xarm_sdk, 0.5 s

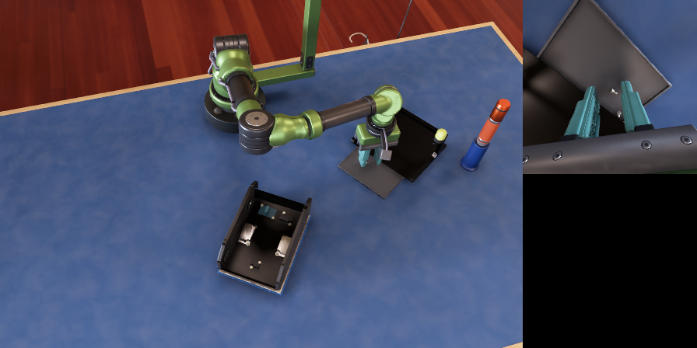R 276 294 29, 0 0 -100, -6 -100 0, 30. Camera 962 -178 1086, -55 15 -82, 26 97 0
arm.set_servo_cartesian([276.0, 293.6, 29.2, 180.0, -0.2, -3.7])
arm.set_gripper_position(271)

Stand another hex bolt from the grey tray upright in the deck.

arm.set_servo_cartesian([279.5, 297.0, 29.9, 179.9, -0.1, 38.5])
